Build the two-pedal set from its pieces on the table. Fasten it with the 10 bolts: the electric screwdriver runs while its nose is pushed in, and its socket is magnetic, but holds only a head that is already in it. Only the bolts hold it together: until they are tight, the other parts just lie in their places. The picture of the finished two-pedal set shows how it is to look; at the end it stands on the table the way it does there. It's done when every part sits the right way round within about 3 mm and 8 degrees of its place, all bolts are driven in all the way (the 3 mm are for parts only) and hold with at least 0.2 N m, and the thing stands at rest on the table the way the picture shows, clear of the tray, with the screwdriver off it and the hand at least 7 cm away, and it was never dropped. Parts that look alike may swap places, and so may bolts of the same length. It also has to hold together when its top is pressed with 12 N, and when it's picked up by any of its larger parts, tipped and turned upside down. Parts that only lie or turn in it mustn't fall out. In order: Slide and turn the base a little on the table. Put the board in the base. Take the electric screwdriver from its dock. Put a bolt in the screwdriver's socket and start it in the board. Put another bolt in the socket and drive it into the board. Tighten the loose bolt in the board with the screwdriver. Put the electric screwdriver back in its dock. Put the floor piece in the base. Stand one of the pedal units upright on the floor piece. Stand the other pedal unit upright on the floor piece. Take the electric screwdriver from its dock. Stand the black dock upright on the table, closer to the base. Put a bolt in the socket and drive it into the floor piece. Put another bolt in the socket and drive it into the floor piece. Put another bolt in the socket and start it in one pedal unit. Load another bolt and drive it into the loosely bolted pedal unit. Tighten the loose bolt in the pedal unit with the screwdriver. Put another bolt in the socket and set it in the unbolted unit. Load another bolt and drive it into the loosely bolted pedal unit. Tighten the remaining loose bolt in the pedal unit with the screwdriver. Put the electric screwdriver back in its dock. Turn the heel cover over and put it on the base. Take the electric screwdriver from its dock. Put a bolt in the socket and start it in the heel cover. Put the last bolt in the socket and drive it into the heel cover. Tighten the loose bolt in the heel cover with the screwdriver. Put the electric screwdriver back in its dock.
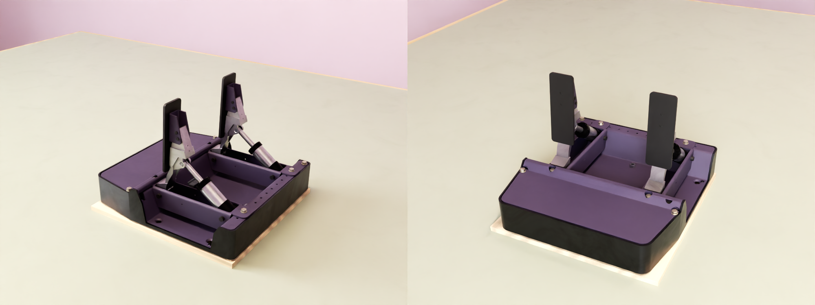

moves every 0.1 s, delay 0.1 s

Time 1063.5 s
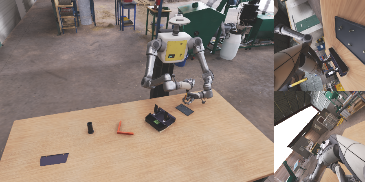C536 R621690563563500578578498437000t522561616i521538576m506537576r491533570e533732610 L615749559434523429574503433000t519455622i520443623m507452568r489454560e695738658

Rm500509487 Lt499496498
R500499501499501500500 L500499501t499496498
Rr499511490 Lt499496498
Lt499496498
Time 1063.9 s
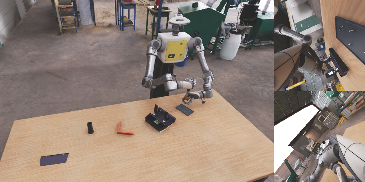C536 R622689563563500578578498437000t522561616i521538576m506537576r491533570e533732610 L615749559434523429574503433000t519455622i520443623m507452568r489454560e695738658

Lt499496499
Lt499496499
Rm499510487 Lt499496498
Lt499496498
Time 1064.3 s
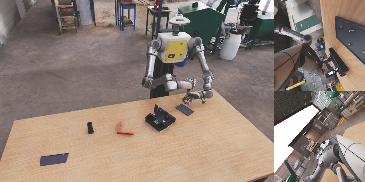C536 R622689563563500578578498437000t522561616i521538577m506537576r490533570e533732610 L615749559434523429574503433000t519455622i520443623m507452568r489454560e695738658

Lt499496498
Lt499496498
Lt499496498
Lt499496498
Lt499496498
Rm500510488 Lt499496498
Lt499496498
Lt499496498i500503499
Lt499496498
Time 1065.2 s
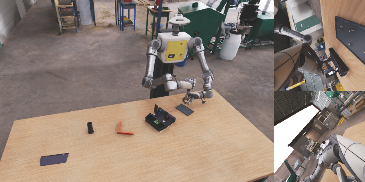C536 R622689563563500578578498437000t522561616i521538577m506537576r490533570e533732610 L615749559434523429574503433000t519455622i520444623m507452568r489454560e695738658

Lt499496498
Lt500496498
Lt500496498
Rm501509487 Lt500496498i501504498
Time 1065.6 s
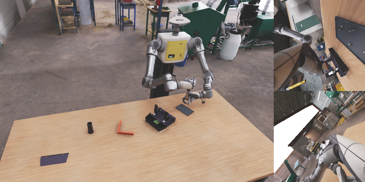C536 R622689563563500578578498437000t522561616i521538577m506537576r490533570e533732610 L615749559434523429574503433000t519455621i520443623m507452568r489454560e695738658

Lt499496499
Rr498511489 Lt499496499
Lt499496499
Lt499496498
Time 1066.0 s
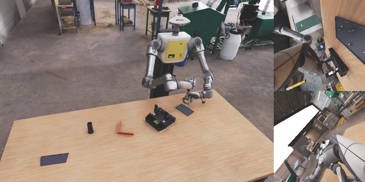C536 R622689563563500578578498437000t522561616i521538577m506537576r490533570e533732610 L615749559434523429574503433000t519455622i520444623m507452568r489454560e695738658

Rm500509487r499511489 Lt499496498
Lt499496498
Lt499496498
Lt499496498
Lt499496498
Lt499496498
Lt499496498
Lt499496498
Lt499496498
Rr500511489 Lt499496498
Lt499496498
R500499502 Lt499496498
R501502504499501500500 L500499501500499500500t499496498
